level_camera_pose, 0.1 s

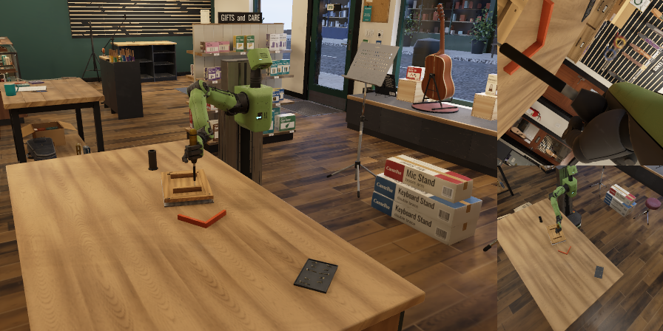R -264 555 1622, -74 5 -67, 67 3 -74, 0, tips 35 64 103, 20 37 69, 5 36 68, -9 33 62. Base. Camera 750, 0 34 94, 100 -1 0
R434639655426505433567503426000t500500500i500500500m500500500r500500500 B500500500

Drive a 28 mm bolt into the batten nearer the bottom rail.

R434639656426505433568503426000t499502499i501510488m500508491r499508493
